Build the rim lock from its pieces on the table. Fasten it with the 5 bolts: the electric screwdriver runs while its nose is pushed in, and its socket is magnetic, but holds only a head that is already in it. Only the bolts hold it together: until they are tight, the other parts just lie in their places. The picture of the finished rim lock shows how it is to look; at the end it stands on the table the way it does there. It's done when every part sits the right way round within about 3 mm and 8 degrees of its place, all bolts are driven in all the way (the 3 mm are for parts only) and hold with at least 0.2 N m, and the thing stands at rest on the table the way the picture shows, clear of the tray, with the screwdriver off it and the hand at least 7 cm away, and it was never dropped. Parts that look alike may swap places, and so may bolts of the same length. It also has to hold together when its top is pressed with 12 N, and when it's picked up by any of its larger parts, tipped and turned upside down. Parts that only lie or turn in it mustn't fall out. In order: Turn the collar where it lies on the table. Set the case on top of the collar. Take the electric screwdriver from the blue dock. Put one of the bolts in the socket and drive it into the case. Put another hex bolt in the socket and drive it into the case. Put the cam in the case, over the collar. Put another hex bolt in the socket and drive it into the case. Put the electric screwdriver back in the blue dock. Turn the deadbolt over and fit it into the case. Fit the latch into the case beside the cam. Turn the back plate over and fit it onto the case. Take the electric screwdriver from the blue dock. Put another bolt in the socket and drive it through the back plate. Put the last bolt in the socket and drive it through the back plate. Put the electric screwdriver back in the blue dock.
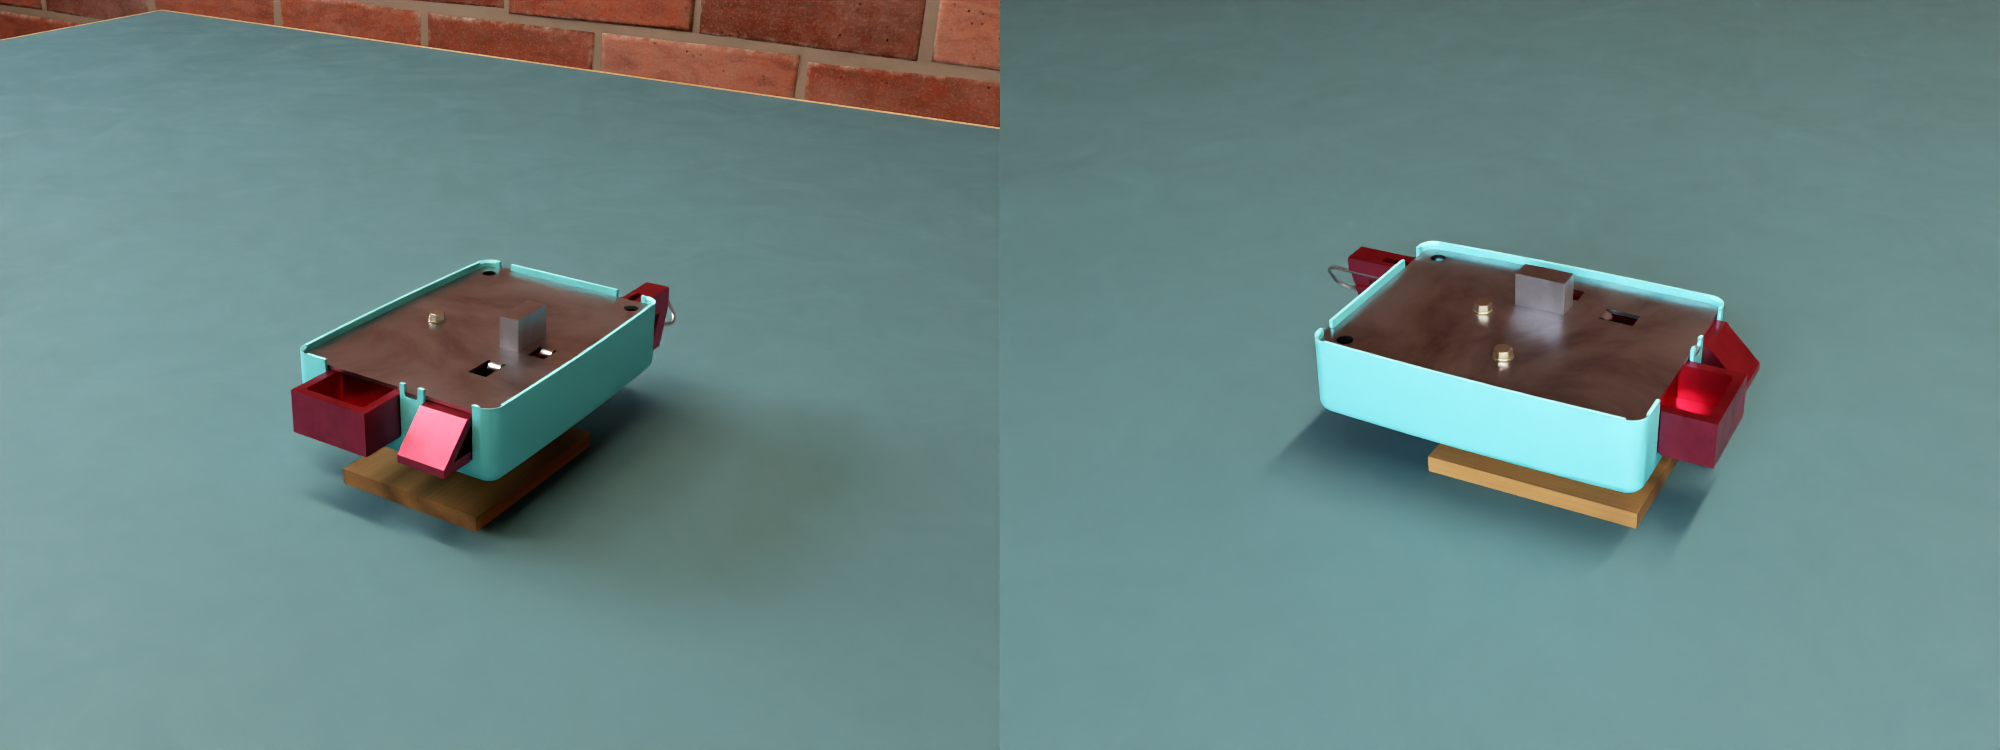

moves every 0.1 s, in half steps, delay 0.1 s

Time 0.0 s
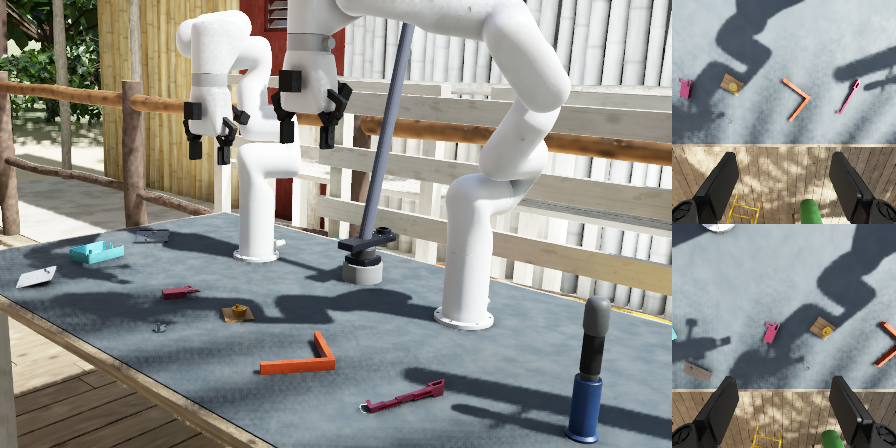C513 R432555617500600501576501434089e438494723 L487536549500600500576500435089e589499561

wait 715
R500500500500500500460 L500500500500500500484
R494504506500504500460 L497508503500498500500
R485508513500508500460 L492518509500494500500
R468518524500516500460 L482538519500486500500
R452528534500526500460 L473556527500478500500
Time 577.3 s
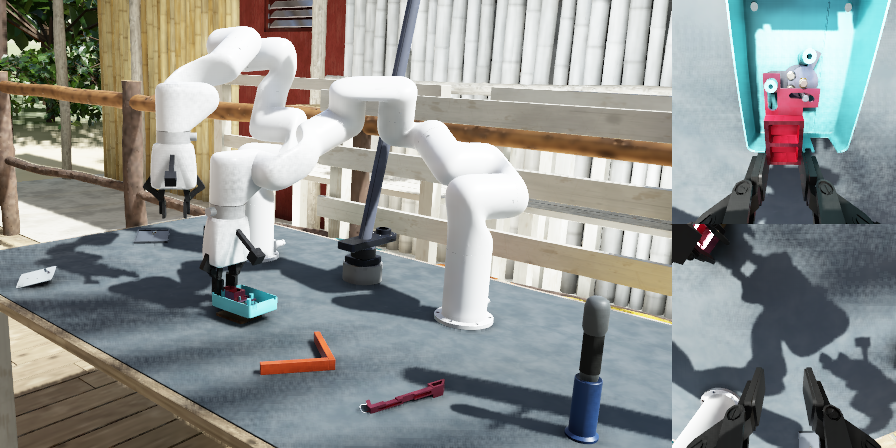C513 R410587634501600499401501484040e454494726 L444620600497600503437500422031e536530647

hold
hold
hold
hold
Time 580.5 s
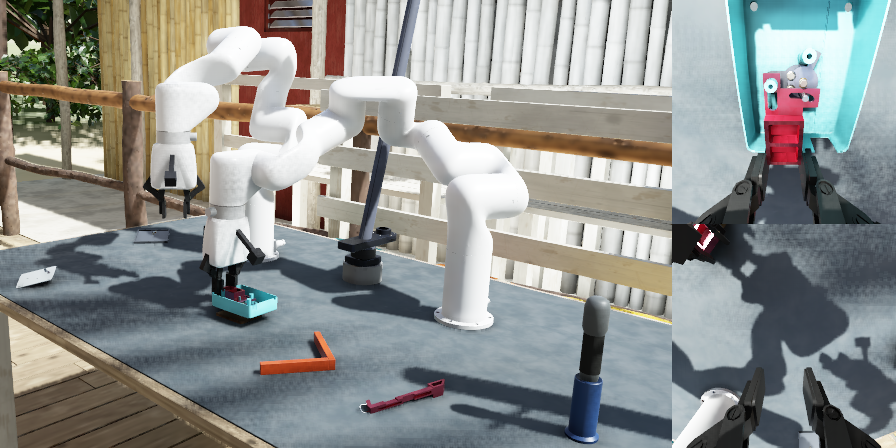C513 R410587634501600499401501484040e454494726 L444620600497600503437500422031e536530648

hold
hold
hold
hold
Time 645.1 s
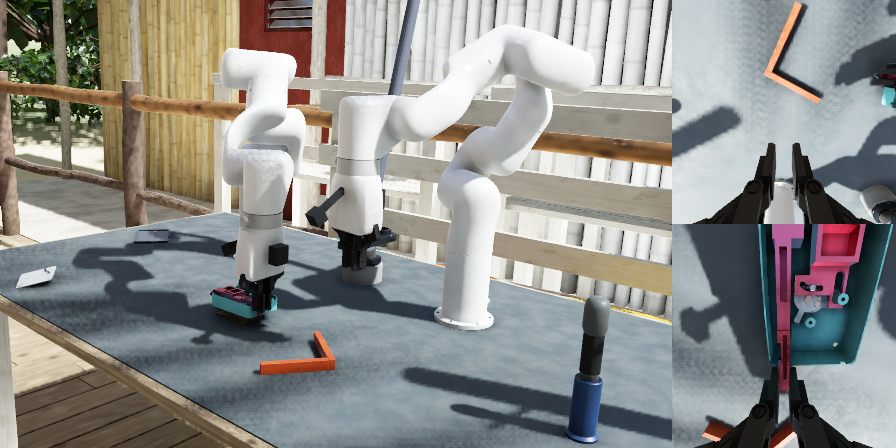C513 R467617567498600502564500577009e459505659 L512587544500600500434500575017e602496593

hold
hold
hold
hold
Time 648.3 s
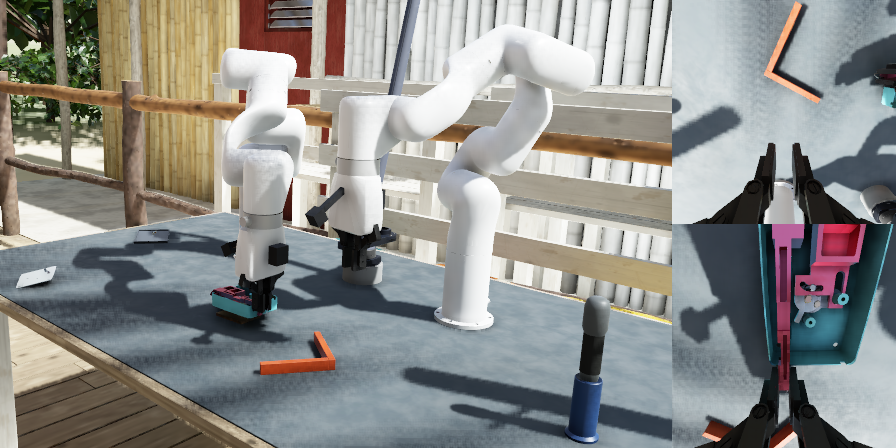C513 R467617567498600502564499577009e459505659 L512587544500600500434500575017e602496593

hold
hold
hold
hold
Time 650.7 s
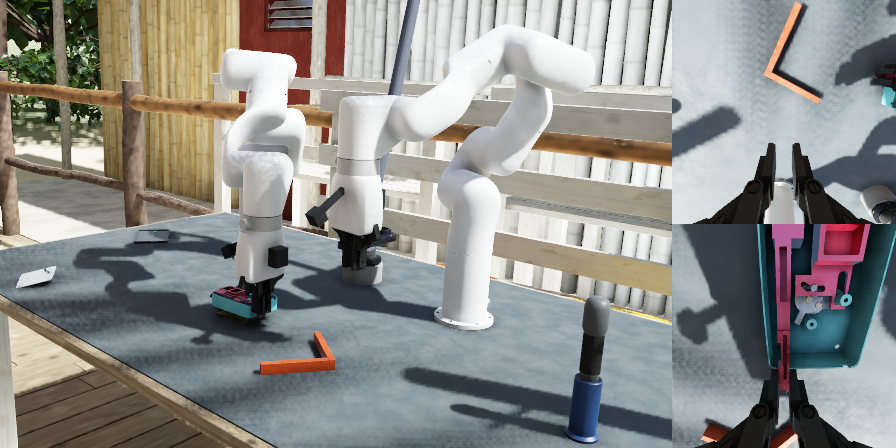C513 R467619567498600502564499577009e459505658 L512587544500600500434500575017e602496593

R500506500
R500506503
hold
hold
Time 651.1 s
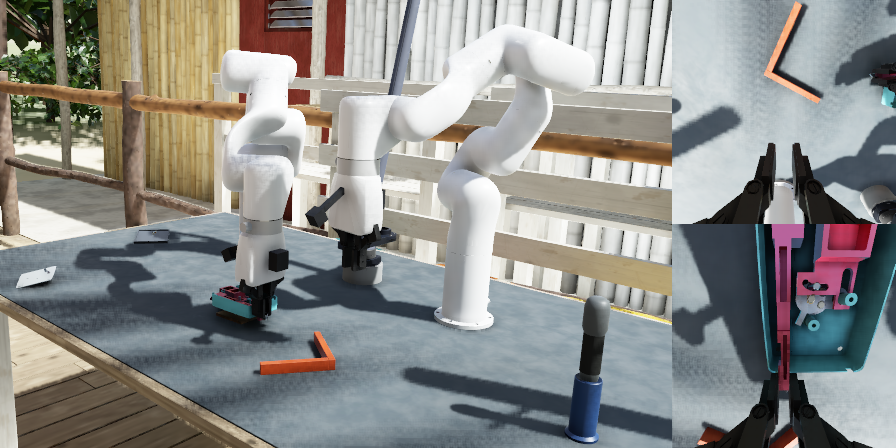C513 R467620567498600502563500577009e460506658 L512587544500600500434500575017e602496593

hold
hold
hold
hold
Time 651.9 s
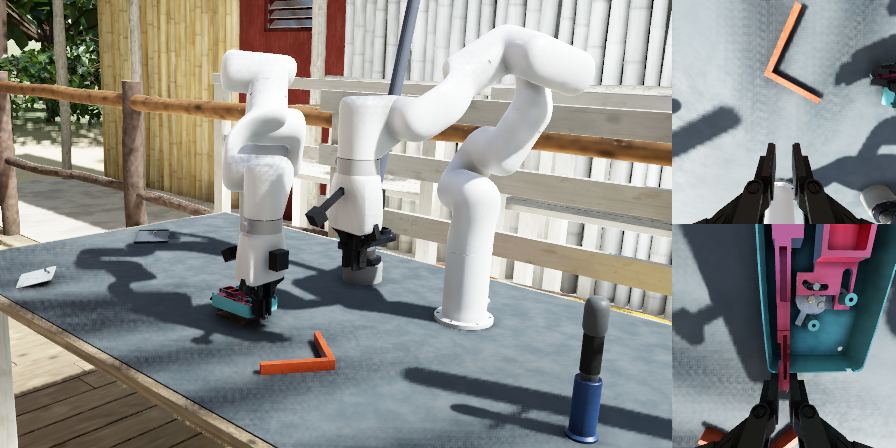C513 R467620567498600502563500577009e460506658 L512587544500600500434500575017e602496593

hold
hold
hold
hold
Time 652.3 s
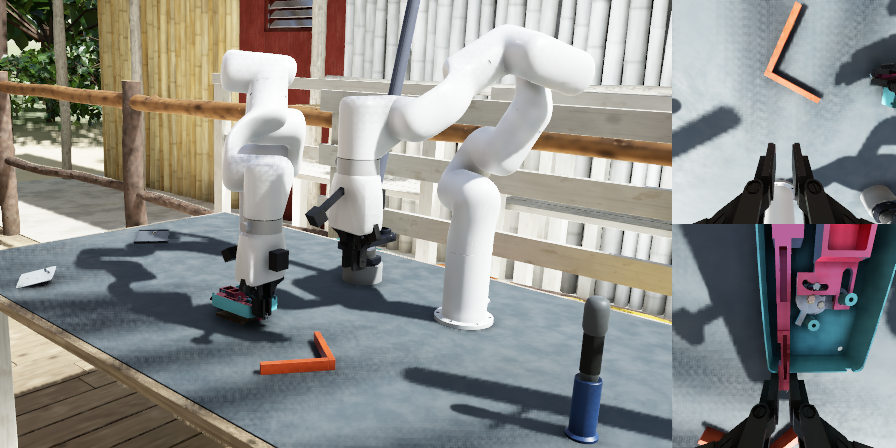C513 R467620567498600502563500577009e460506658 L512587544500600500434500575017e602496593

hold
hold
hold
hold
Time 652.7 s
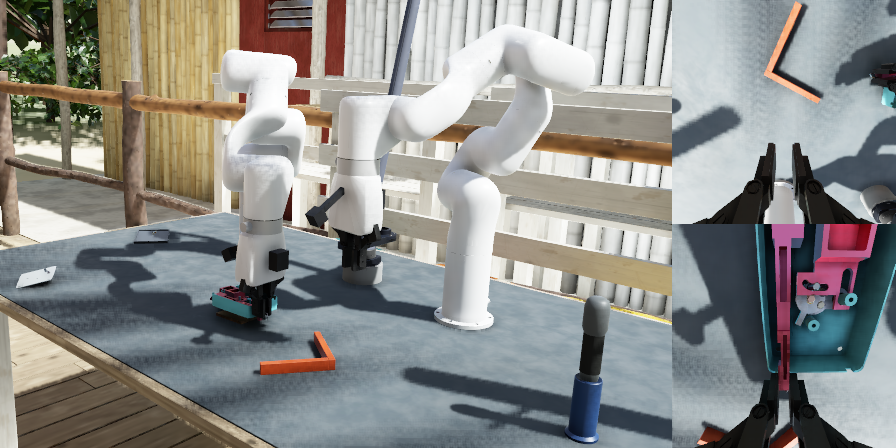C513 R467620567498600502563500577009e460506658 L512587544500600500434500575017e602496593

hold
hold
hold
hold
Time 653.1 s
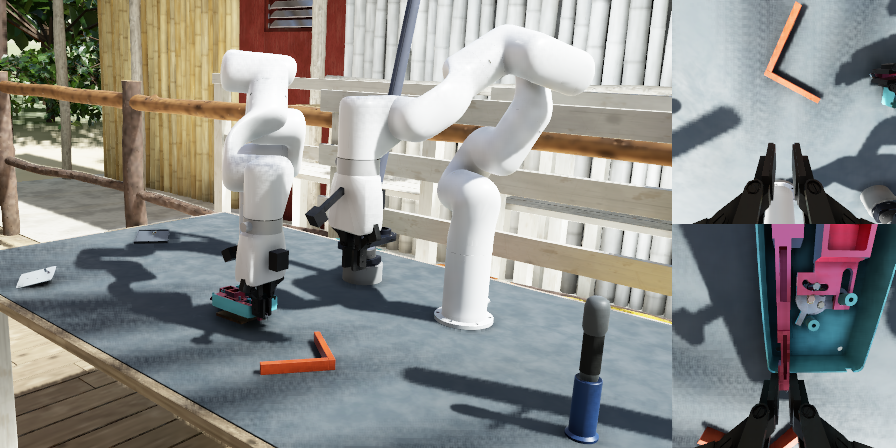C513 R467620567498600502563500577009e460506658 L512587544500600500434500575017e602496593

hold
hold
hold
hold
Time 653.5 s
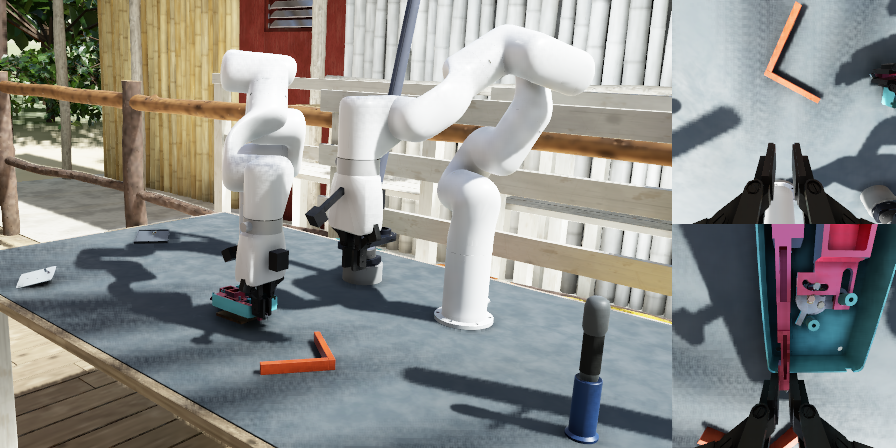C513 R467620567498600502563500577009e460505658 L512587544500600500434500575017e602496593

hold
hold
hold
hold
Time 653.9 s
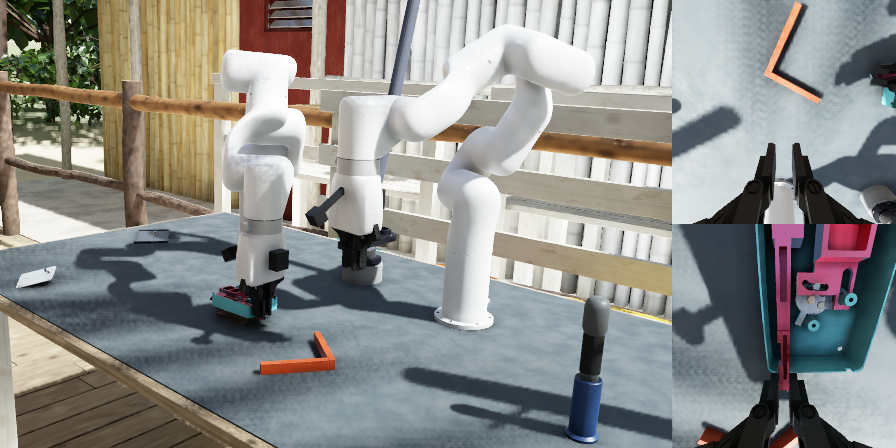C513 R467620567498600502563500577009e460505658 L512587544500600500434500575017e602496593

hold
hold
hold
hold
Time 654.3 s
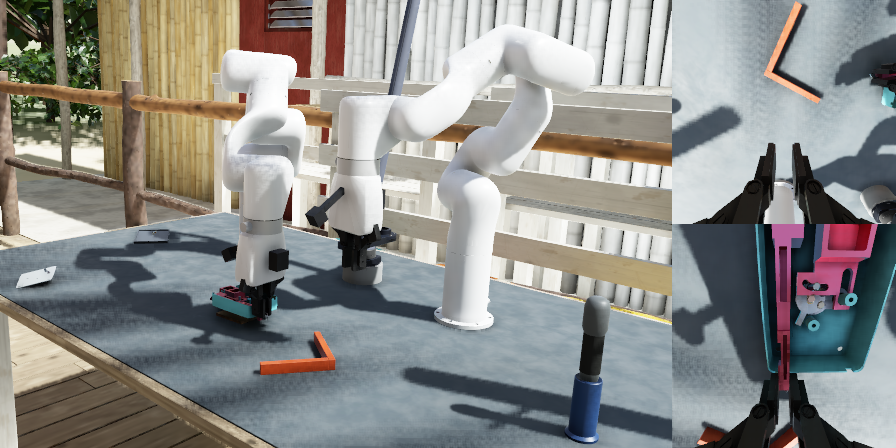C513 R467620567498600502563500577009e460505658 L512587544500600500434500575017e602496593

hold
hold
hold
hold
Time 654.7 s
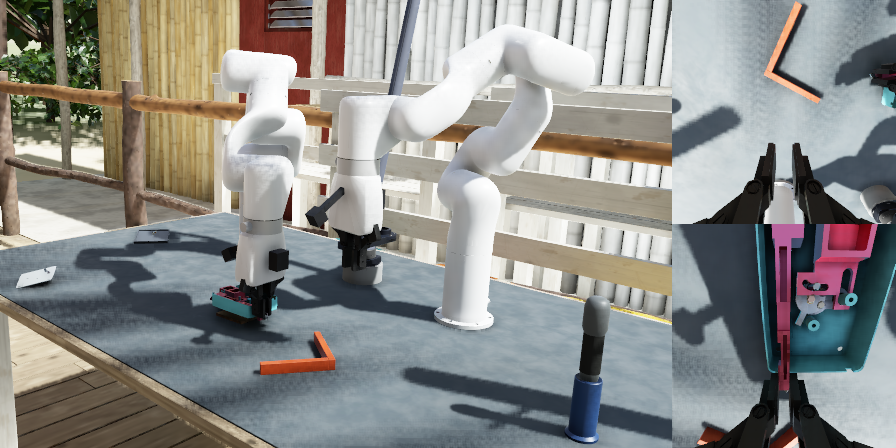C513 R467620567498600502563500577009e460505658 L512587544500600500434500575017e602496593

hold
hold
hold
hold
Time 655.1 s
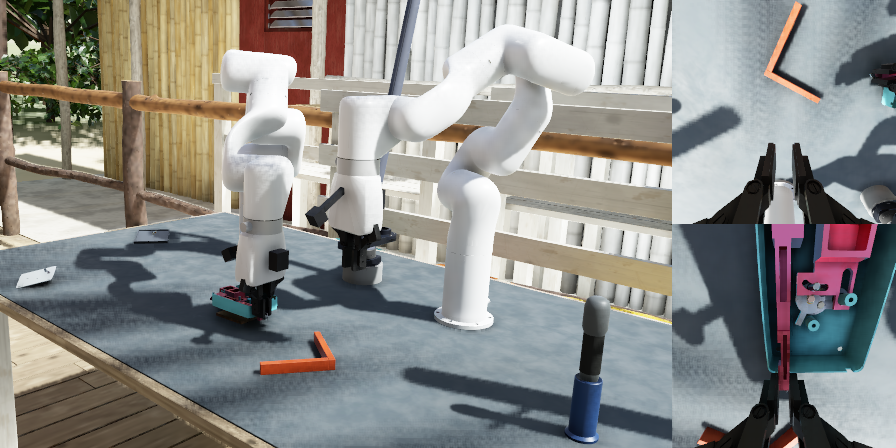C513 R467620567498600502563500577009e460505658 L512587544500600500434500575017e602496593

hold
hold
hold
R500502500
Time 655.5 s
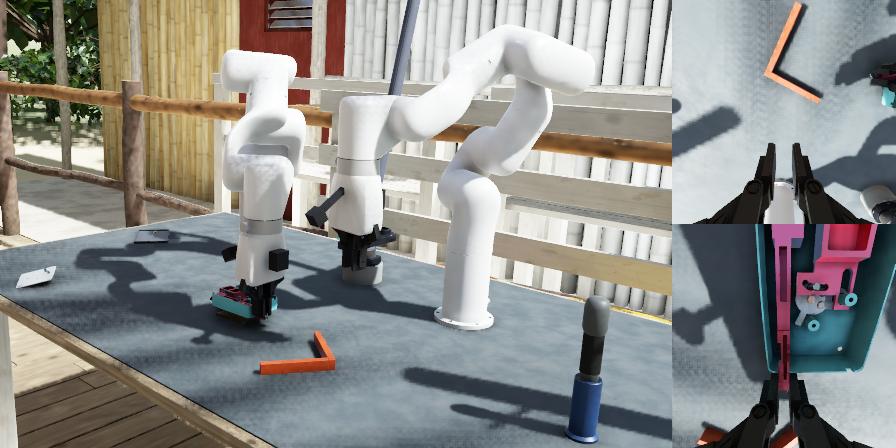C513 R467620567498600502563500577009e460505658 L512587544500600500434500575017e602496593

hold
hold
hold
hold
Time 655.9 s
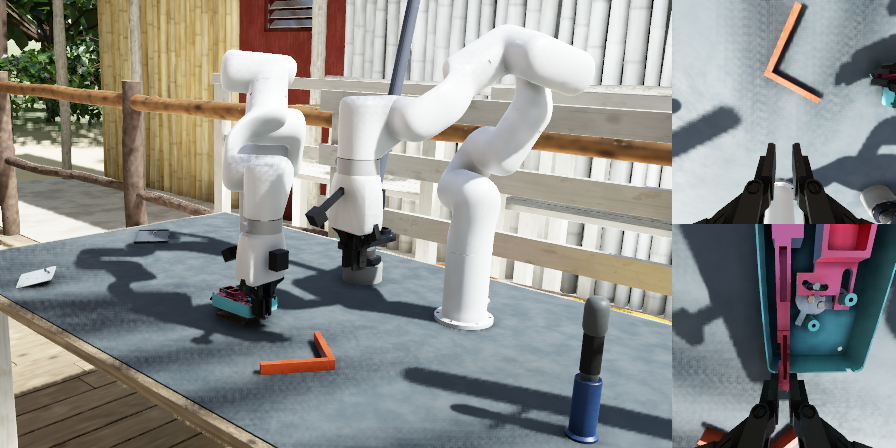C513 R467620567498600502563500577009e460506658 L512587544500600500434500575017e602496593

hold
hold
hold
hold
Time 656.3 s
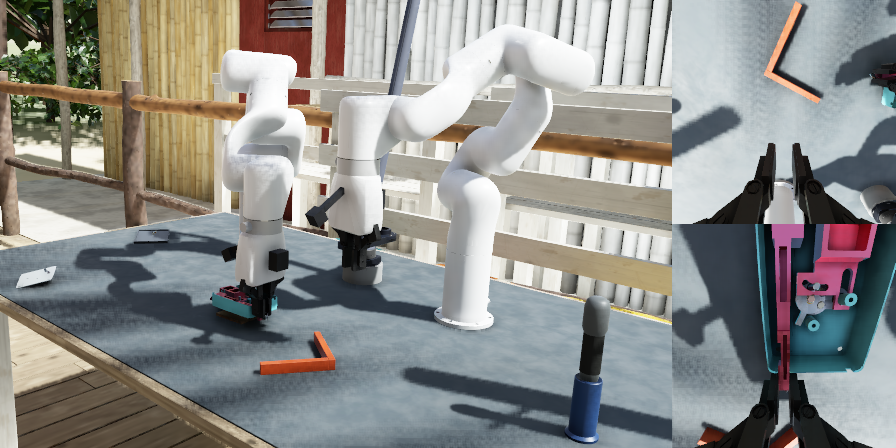C513 R467620567498600502564500577009e460506658 L512587544500600500434500575017e602496593

hold
hold
R500502500500500500515
R500502500500500500507
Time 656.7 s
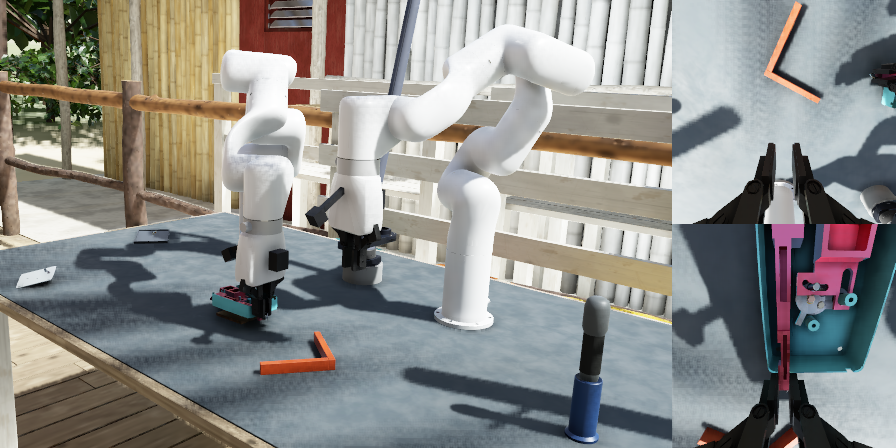C513 R467620567498600502564500577009e460506658 L512587544500600500434500575017e602496593

hold
hold
hold
hold
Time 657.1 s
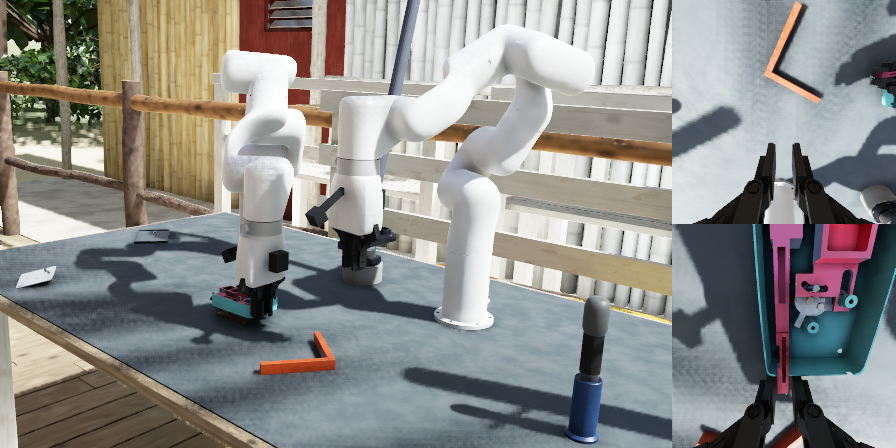C513 R467621567498600502564499577016e460506657 L512587544500600500434500575017e602496593

hold
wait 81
R500498500
R500488500
R500472497
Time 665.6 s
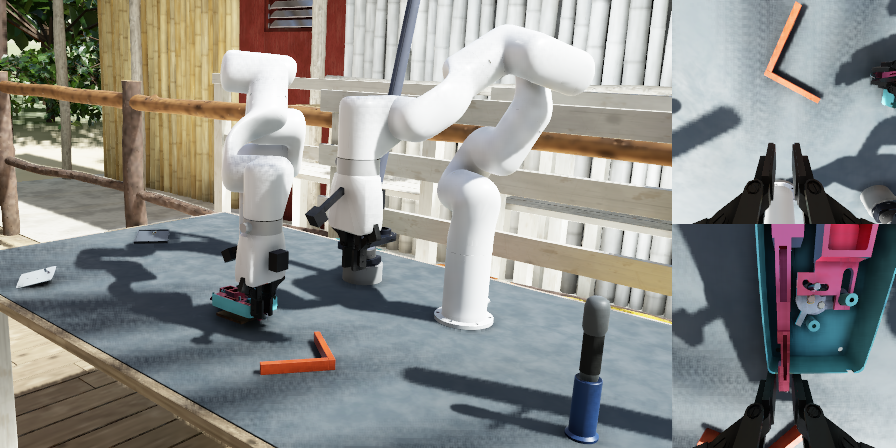C513 R467620567498600502564500577016e460506658 L512587544500600500434500575017e602496593

R500450497
R496438501500500500492
R469454514499494499500
R437480533500486497500
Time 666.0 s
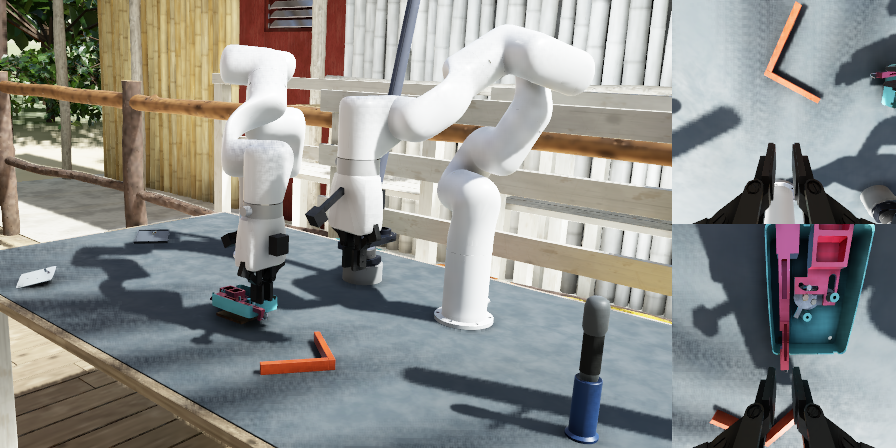C513 R467611567498600501564500577016e459503662 L512587544500600500434500575017e602496593

R413496543500484497500
R413498546500482494500
R408500547500482494500
R404502546499482496500
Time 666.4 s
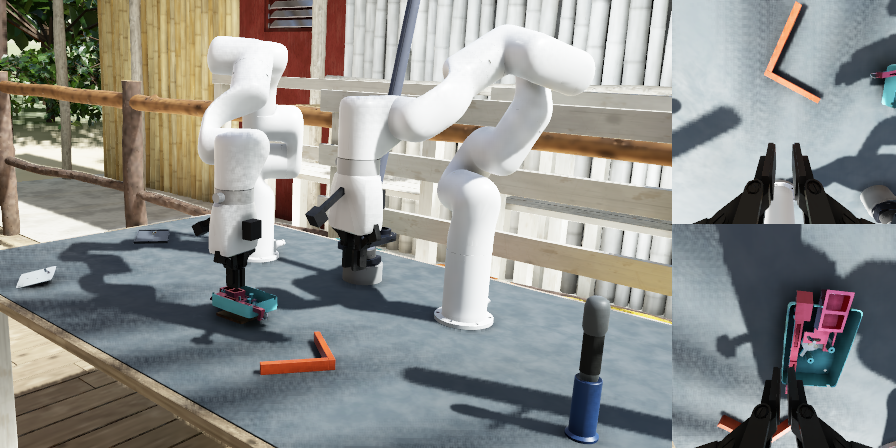C513 R451608575501600501554499584007e453498669 L512587544500600500434500575017e602496593

R404500546499482496500
R406502547501482496500
R406500550501482496500
R404500552499482496500
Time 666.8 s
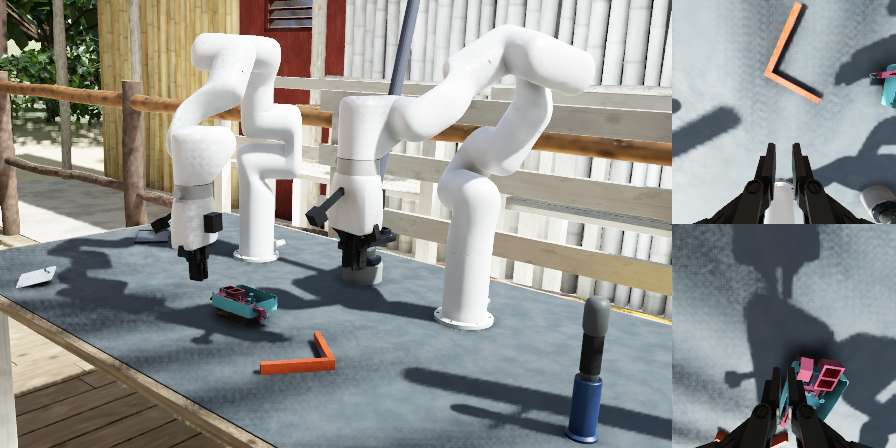C513 R428608587504600501540497592007e446495677 L512587544500600500434500575017e602496593

R408498547499482496500
R410500549500482494500
R408500547499482496500
R407504549500482497500
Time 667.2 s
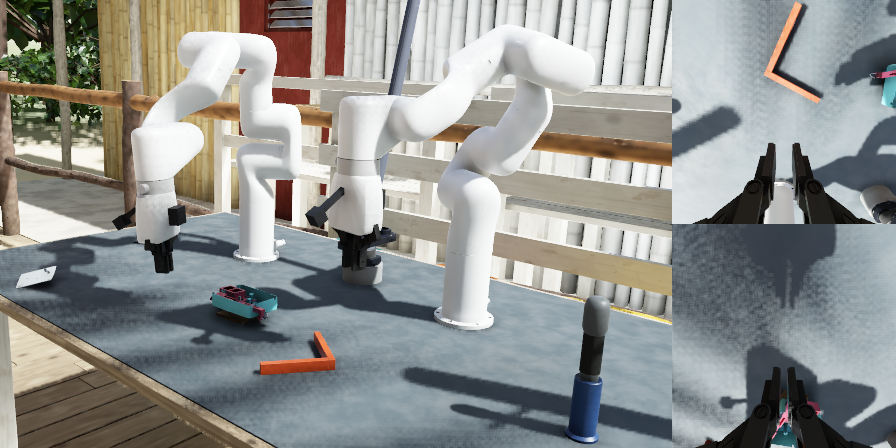C513 R410608596507600501528497596007e443494679 L512587544500600500434500575017e602496593

R411504547501482496500
R404500549499482496500
R407498546499482496500
R407500546500482494500
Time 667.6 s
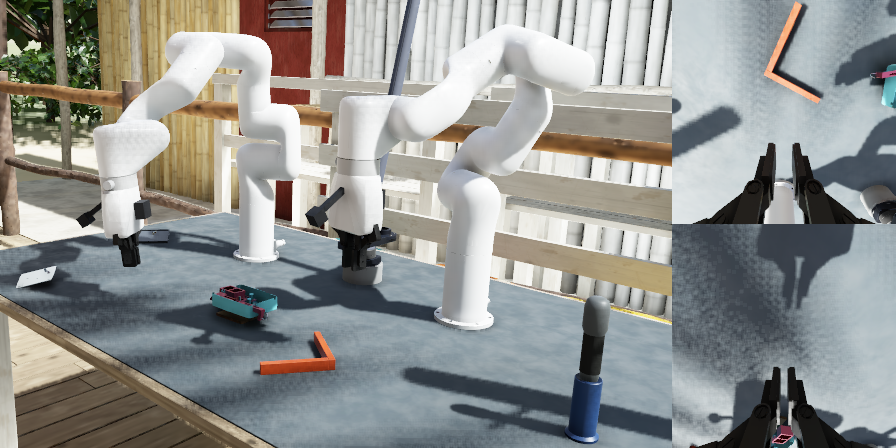C513 R390608607510599501514497599007e438494679 L512587544500600500434500575017e602496593

R407500546500482494500
R407500543499482496500
R410502543499482496500
R410500546500482497500
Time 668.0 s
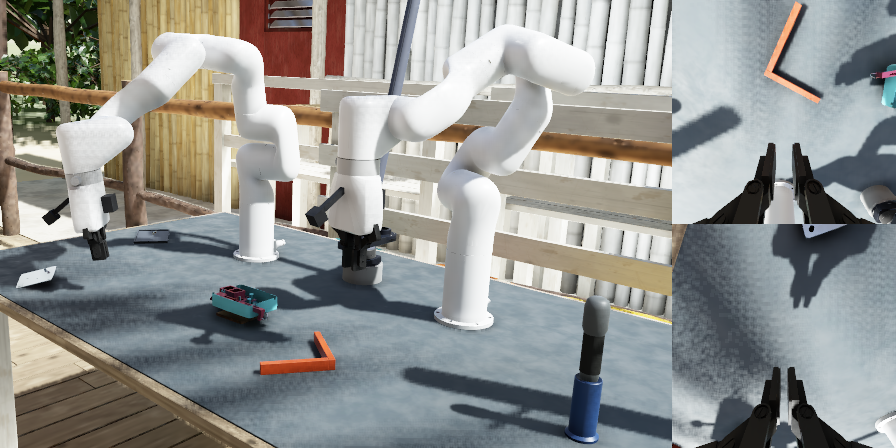C513 R369609617514599502500498600007e432497676 L512587544500600500434500575017e602496593

R408500547500482497500
R408500547499482496500e457528478
R406500550499482496500
R407498549499482496500
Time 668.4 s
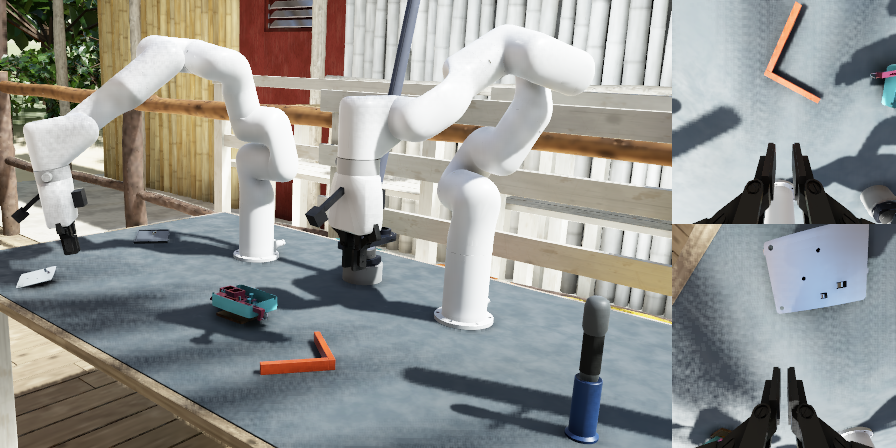C513 R349609627516599504486498599007e423502671 L512587544500600500434500575017e602496593

R414500545499484496500
R423504539499484496500
R446512529500488497500
R472520514499492499500
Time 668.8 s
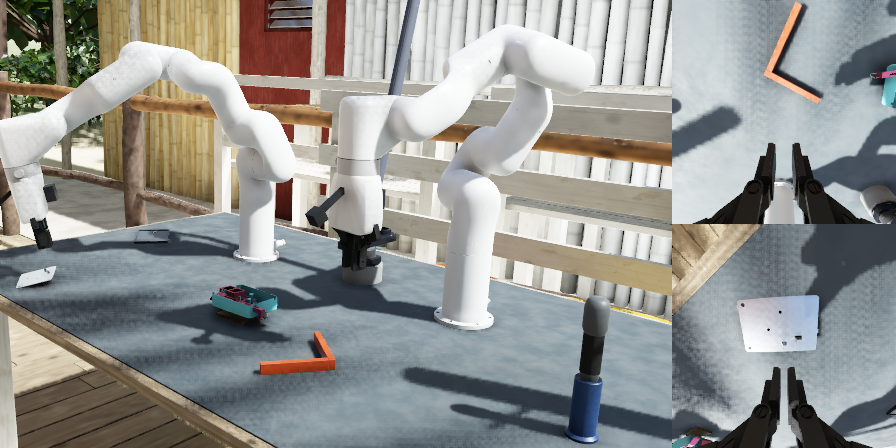C513 R329609638519598505472500596007e409511669 L512587544500600500434500575017e602496593

R490518501
R497506503
hold
hold
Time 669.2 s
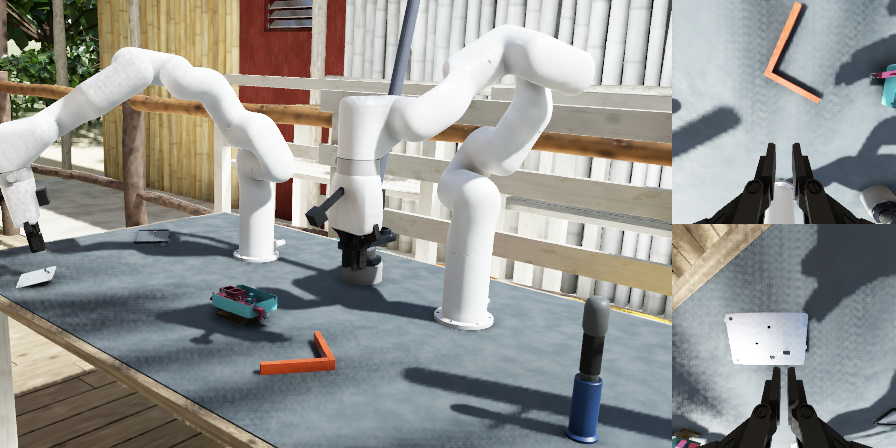C513 R326611639520598505470501595007e408513669 L512587544500600500434500575017e602496593

hold
hold
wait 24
R503508500
R504520501
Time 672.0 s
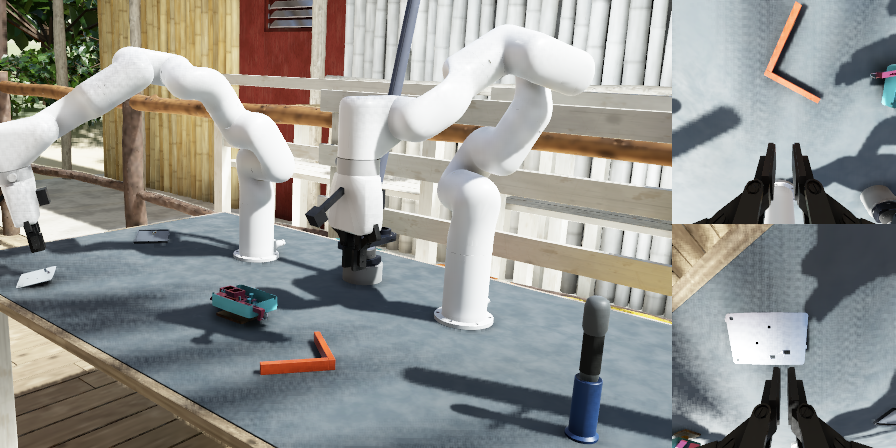C513 R327612639520598505470501595007e408513669 L512587544500600500434500575017e602496593

R510536501
R513544501500502500500
R510542501
R507532501
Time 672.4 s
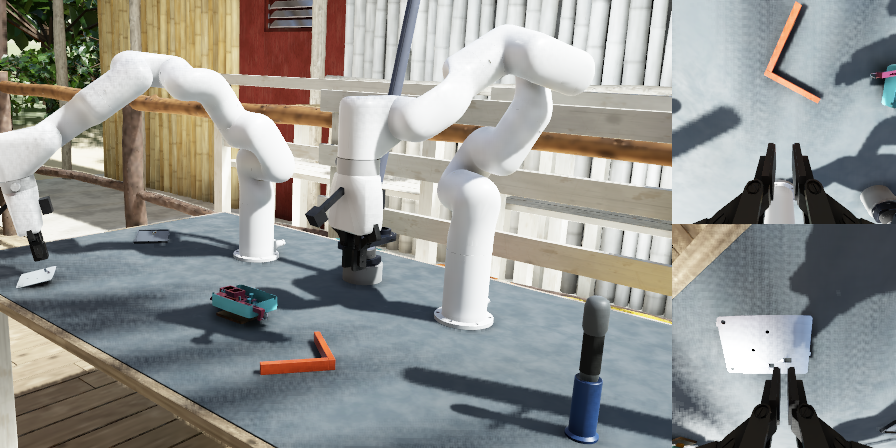C513 R328618640520598505470501596007e407514668 L512587544500600500434500575017e602496593

R504522501
R503518503
R501510501
hold
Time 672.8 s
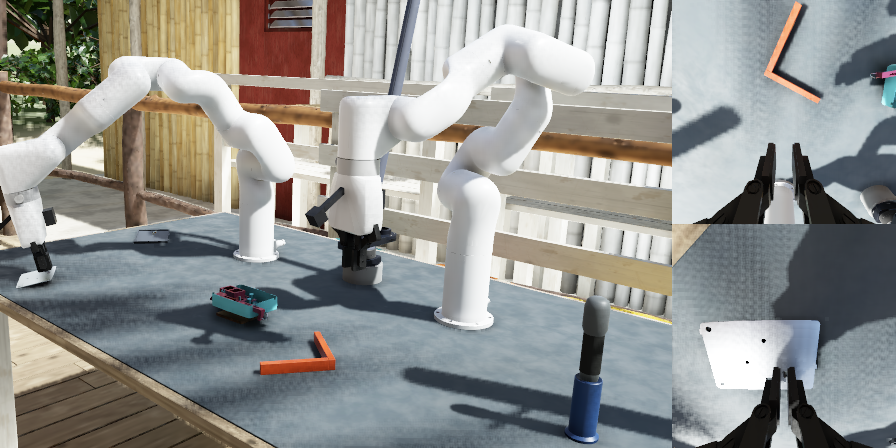C513 R330624640520598505471501596007e406515667 L512587544500600500434500575017e602496593

hold
R500500500500500500493
hold
hold
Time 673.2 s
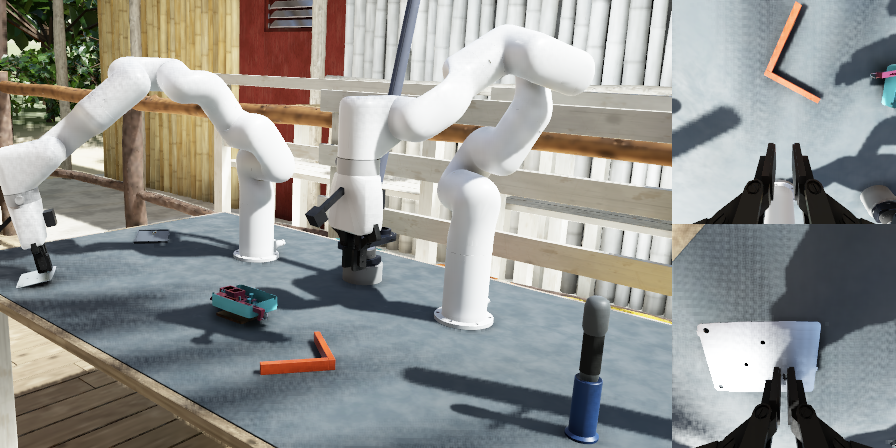C513 R330625640520598505471501596003e406515667 L512587544500600500434500575017e602496593

hold
hold
hold
hold
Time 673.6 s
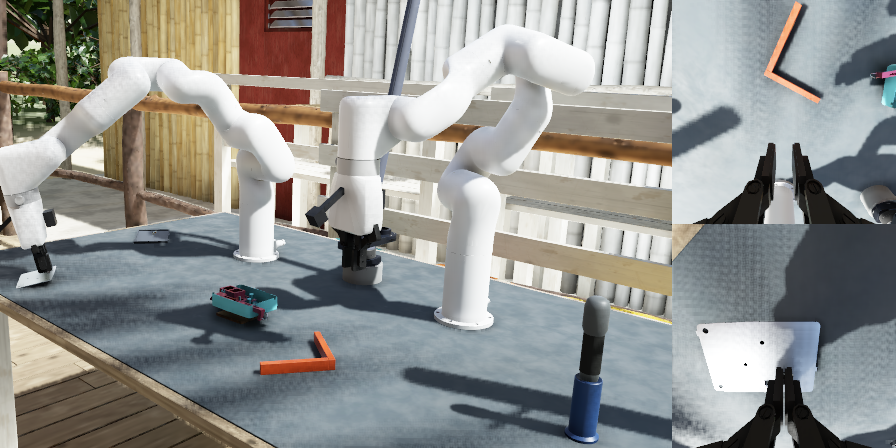C513 R330625640520598505471501596001e406515667 L512587544500600500434500575017e602496593

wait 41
L500500500500500500511
R499490501 L494500506501496501500
R499476501 L486500511507490504500
R503456500494496497500 L475502520516478507500
R514442494489488492500 L465504530523466511500e490496485
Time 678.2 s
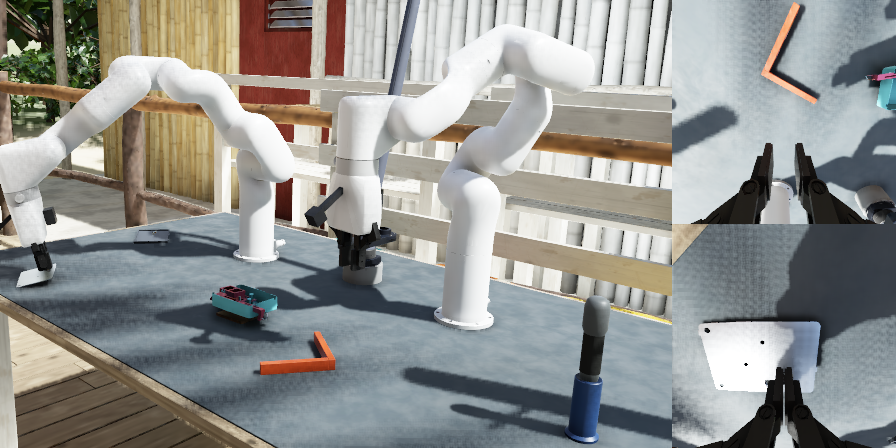C513 R330621640520598505470501595001e408513668 L510587546498600504430496571029e600495592

R531440488479478485500 L456504539527458515500
R552446478466470480500 L449502543531454517500
R575458475457466481500 L445502544534450517500
R592470470452466481500 L445500544535450515500
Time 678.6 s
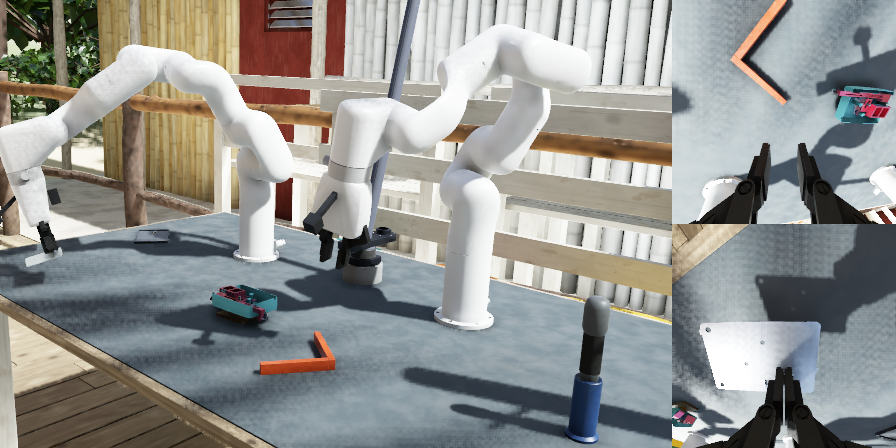C513 R336610638529596494457519589001e410508674 L501588553486597519415478547028e599495590

R600482467450466482500 L447502543538452512500
R602484468449468483500 L445502544541452512500
R599482468449468483500 L447502543541456510500
R600482470448468485500 L445502544544458507500
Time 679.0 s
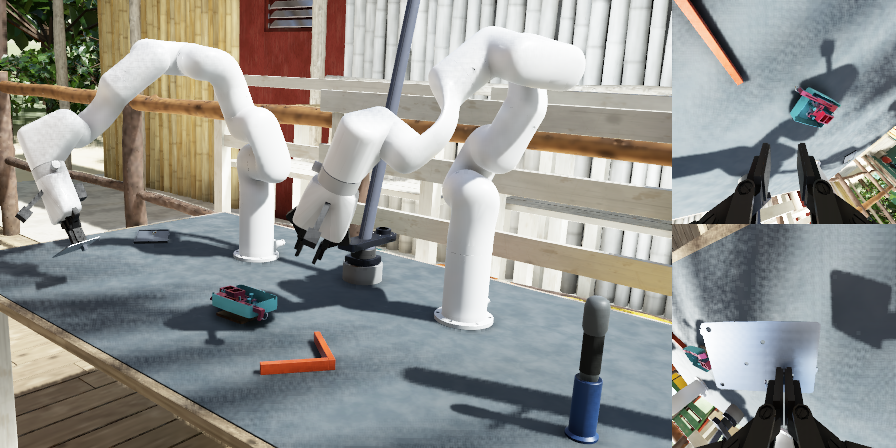C513 R359605630547582468441556558001e417500683 L488588564465585538407462500028e593493586

R602482468445470488500 L445502544548458505500e469496475
R600482464443472489500 L445502544551460505500
R599482465442476491500 L447502546551464502500
R600484470441480492500 L445500547552466501500
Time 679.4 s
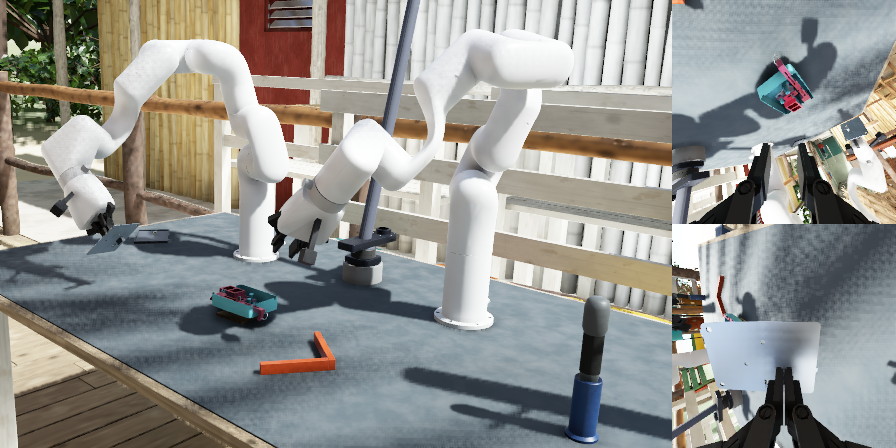C513 R378601624560564453437575522001e420498686 L477589573451570552413466464028e587492582

R597484470439484496500 L445498547554468500500
R597482470439488499500 L447500546557472497500
R596482471439490499500 L445500544557476497500
R596484471439490499500 L444500543558478495500
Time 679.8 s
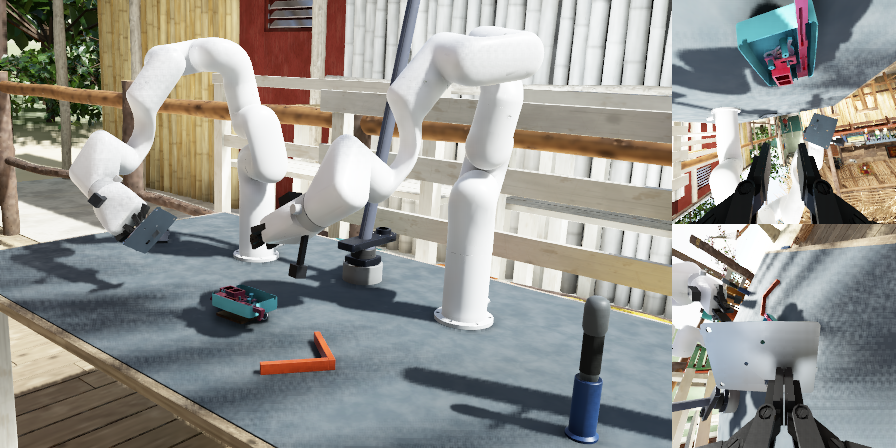C513 R402597616570535437439575474001e423496688 L464589585437545564426493433028e567491585

R592486472441492498500 L445500544561480495500
R583484475445494499500 L447500540561482495500
R566488481456494499500 L448500539558486495500
R547492487470496499500 L452498534555488495500
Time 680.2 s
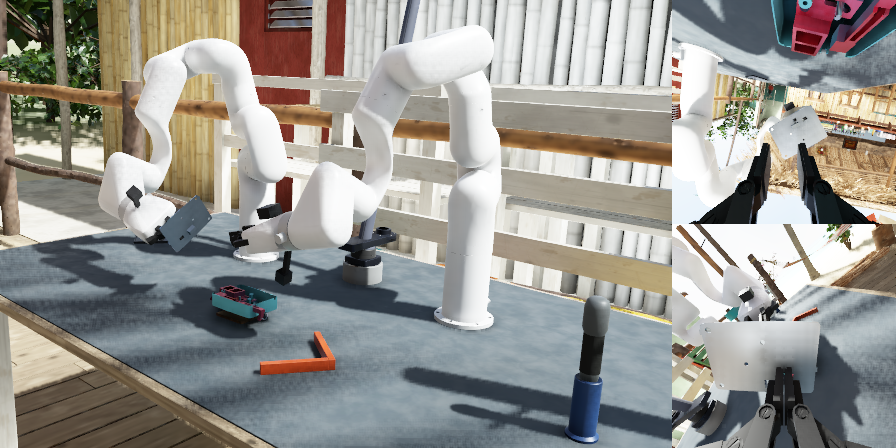C513 R420594611573509433441558444001e420498686 L453589593430522568436524427028e551493591

R524494493483498500500 L463500526545490497500
R510496499 L478498517531492500500
L487500510518496498500
hold
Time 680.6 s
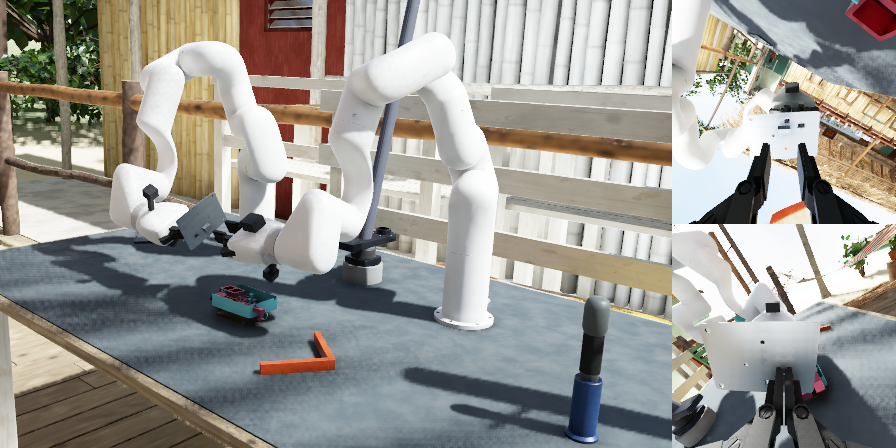C513 R426592609575499434442549435001e418499684 L445588599426502567442549435028e538499594

L497500500501498501500
hold
hold
hold
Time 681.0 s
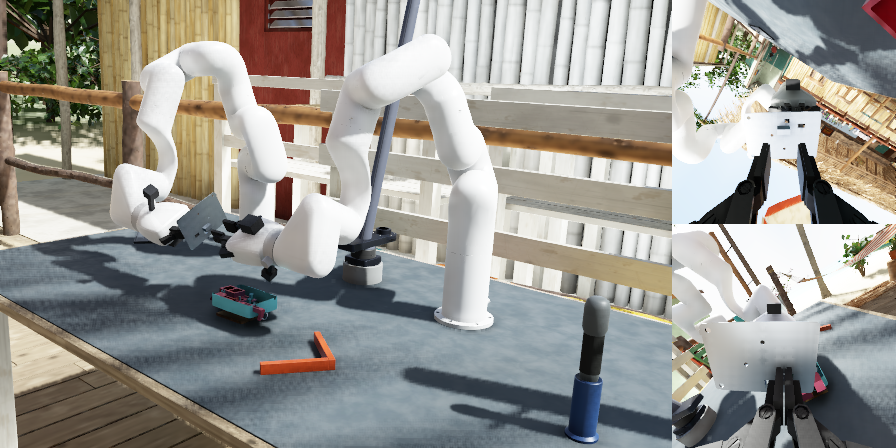C513 R426593609575499434443549435001e418499684 L444588599425500566443551435028e536500594

hold
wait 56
L497500503
L493502510501502501500
L485504519503502503500e477514514
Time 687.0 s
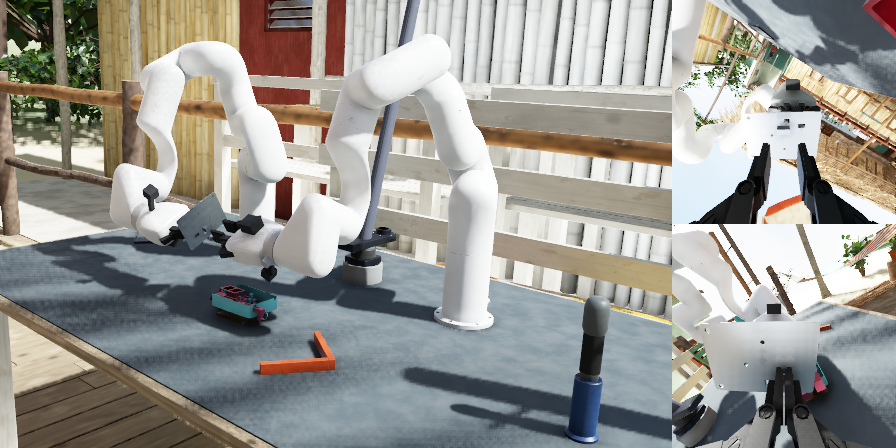C513 R426593609575499434443550435001e418499684 L444588600425500566443551436028e536500594

R500500500499500499500 L473506524503502506500
L469504529503502506500
L473502524
L479498519
